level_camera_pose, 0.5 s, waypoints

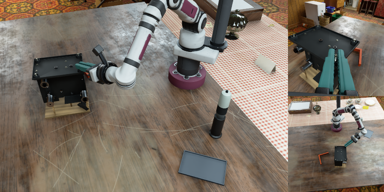R -220 574 814, -70 28 65, 68 1 73, 6. Camera 795, 1 66 75, 100 -1 0
R445643454430528565568501573006

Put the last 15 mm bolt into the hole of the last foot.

R445644453430528565568501573000
